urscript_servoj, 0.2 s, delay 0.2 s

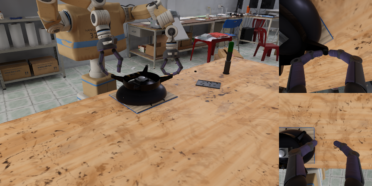R joints 131 26 -121 110 -67 8 -90, 458 -241 220, 33 -6 -94, -18 -98 0, 46, tips 0 -31 146, 0 31 147. L joints 104 -4 -120 47 -63 27 17, 545 102 123, 14 -11 -98, 64 77 0, 13, tips 0 15 130, 0 -14 131. Torso joints 448. Base. Camera 1166 -812 542, -62 65 -43, 73 69 0
servoj([2.2877, 0.4583, -2.1142, 1.9173, -1.1683, 0.1444, -1.5724]) # right
rq_move(162) # right
set_thumb([0.000, -0.031, 0.146]) # right
set_index([0.000, 0.031, 0.147]) # right
servoj([1.8156, -0.0633, -2.0956, 0.8222, -1.1079, 0.4638, 0.2997]) # left
rq_move(229) # left
set_thumb([0.000, 0.015, 0.130]) # left
set_index([0.000, -0.014, 0.131]) # left
set_torso([0.448])
set_base([0.000, 0.000, 0.0000])

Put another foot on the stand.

servoj([1.8096, -0.0606, -2.0946, 0.8250, -1.1038, 0.4571, 0.3006]) # left
rq_move(235) # left
set_thumb([0.000, 0.014, 0.130]) # left
set_index([0.000, -0.012, 0.130]) # left
